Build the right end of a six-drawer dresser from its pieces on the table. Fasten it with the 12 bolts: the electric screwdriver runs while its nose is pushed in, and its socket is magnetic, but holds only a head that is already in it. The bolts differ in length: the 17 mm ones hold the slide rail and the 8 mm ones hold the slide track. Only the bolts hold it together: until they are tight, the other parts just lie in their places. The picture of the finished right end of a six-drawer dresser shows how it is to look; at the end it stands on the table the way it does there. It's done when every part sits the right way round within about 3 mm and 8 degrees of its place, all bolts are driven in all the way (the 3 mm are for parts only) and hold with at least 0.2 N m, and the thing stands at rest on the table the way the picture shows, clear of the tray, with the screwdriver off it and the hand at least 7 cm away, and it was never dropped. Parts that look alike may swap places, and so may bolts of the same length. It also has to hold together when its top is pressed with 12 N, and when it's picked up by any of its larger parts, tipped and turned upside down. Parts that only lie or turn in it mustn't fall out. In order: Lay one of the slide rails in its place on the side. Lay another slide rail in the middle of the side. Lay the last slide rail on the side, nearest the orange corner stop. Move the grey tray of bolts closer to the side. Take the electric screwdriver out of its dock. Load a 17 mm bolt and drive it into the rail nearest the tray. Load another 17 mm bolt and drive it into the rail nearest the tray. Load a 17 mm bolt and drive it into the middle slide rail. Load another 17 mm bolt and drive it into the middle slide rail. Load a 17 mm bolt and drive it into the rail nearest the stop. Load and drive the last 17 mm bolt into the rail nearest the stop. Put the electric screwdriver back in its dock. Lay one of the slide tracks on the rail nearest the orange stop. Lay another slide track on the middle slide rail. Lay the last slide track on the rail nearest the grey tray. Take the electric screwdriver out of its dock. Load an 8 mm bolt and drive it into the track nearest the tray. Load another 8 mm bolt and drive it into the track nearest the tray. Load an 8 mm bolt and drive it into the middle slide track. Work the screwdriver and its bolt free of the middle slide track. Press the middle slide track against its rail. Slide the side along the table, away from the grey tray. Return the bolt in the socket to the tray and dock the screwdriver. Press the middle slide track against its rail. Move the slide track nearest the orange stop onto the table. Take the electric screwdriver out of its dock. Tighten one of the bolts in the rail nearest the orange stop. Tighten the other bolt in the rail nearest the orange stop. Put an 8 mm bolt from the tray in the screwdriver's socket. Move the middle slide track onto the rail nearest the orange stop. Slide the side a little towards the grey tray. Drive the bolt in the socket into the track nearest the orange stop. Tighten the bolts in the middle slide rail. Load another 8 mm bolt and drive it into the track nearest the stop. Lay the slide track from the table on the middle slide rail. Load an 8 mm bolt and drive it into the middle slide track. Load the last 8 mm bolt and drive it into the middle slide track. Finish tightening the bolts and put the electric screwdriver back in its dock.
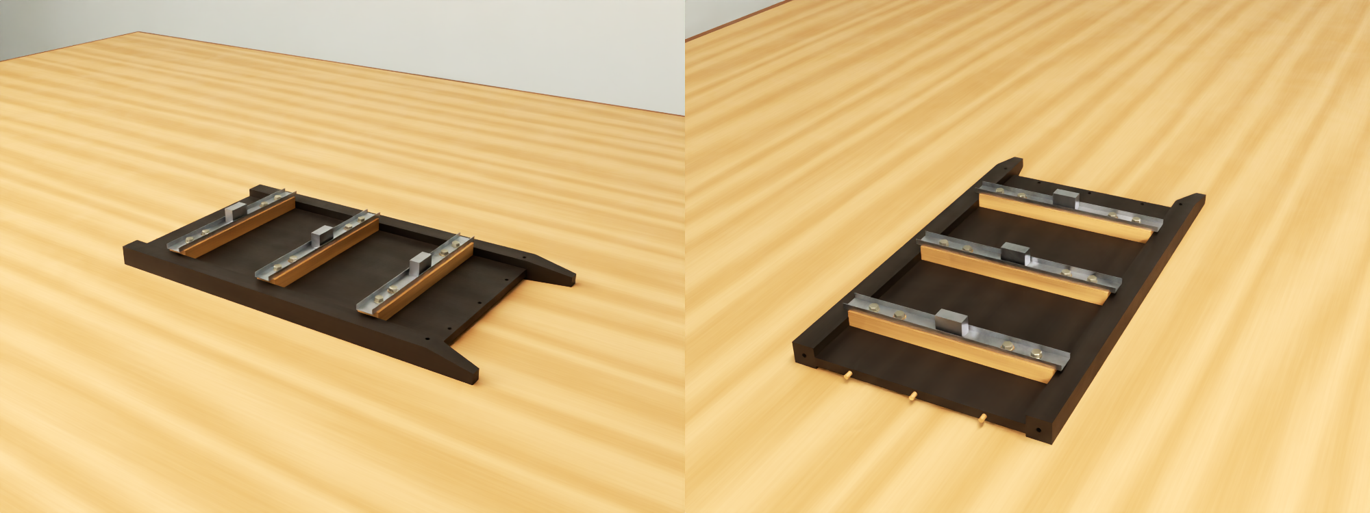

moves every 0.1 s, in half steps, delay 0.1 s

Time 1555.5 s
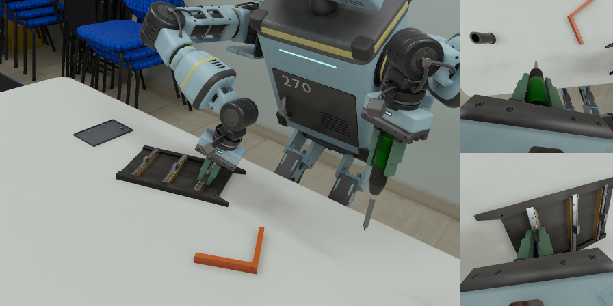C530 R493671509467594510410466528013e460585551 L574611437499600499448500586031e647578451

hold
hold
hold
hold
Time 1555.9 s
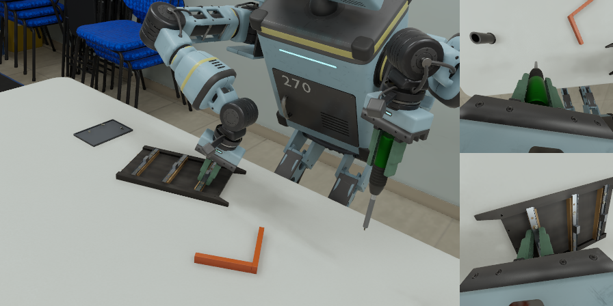C530 R493671509467594510410466528013e460585551 L574611437499600499448500586031e647578451

hold
hold
hold
hold
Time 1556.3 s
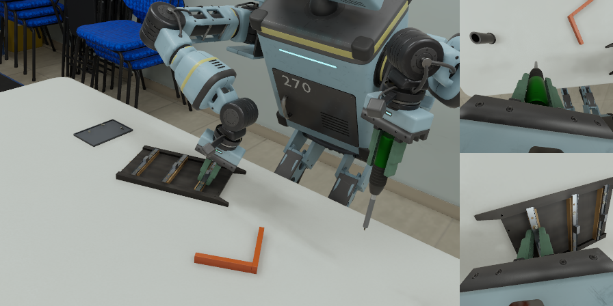C530 R493671509467594510410466528013e460585551 L574611437499600499448500586031e647578451

hold
hold
R498500501500500500513
hold
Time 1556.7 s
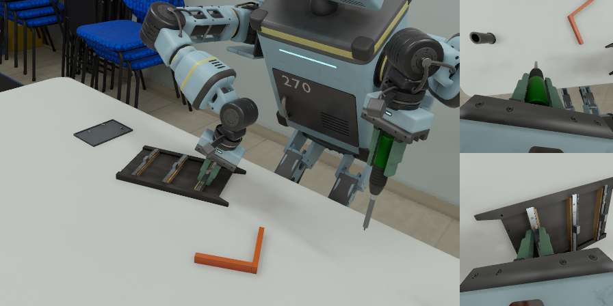C530 R493671509467594510410466528013e460585551 L574611437499600499448500586031e647578451

hold
hold
R502500499
hold
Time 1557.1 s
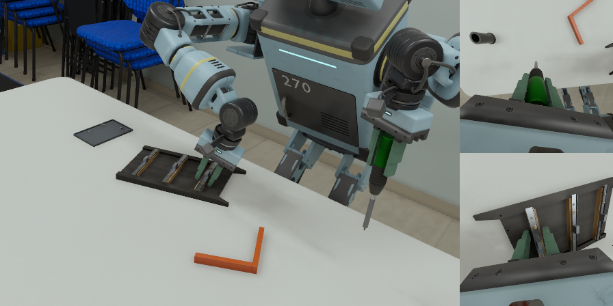C530 R492671510467594510410466528026e460585551 L574611437499600499448500586031e647578451

hold
hold
hold
hold
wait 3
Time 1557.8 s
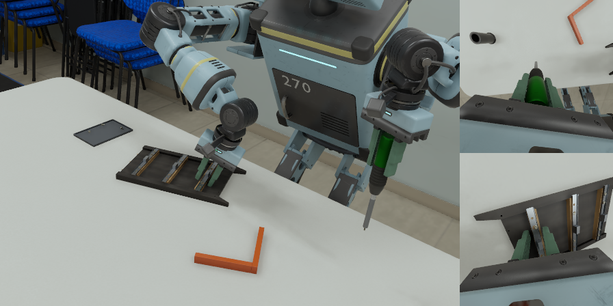C530 R492671509467594510410466528026e460585551 L574611437499600499448500586031e647578451

hold
hold
hold
hold
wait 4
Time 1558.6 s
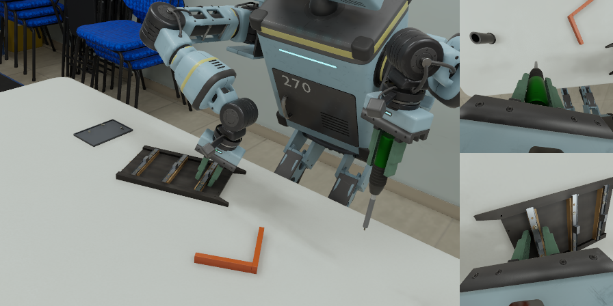C530 R492671509467594510410466528026e460585551 L574611437499600499448500586031e647578451

hold
hold
hold
hold
hold
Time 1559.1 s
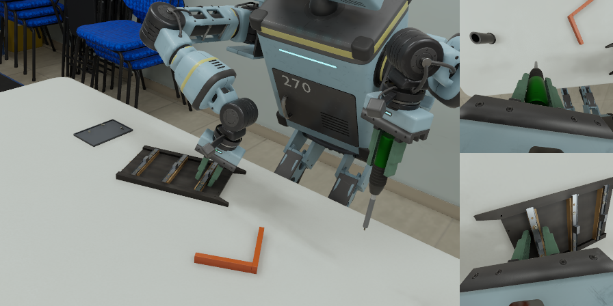C530 R492671509467594510410466528026e460585551 L574611437499600499448500586031e647578451

hold
hold
hold
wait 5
R500498500502500499508
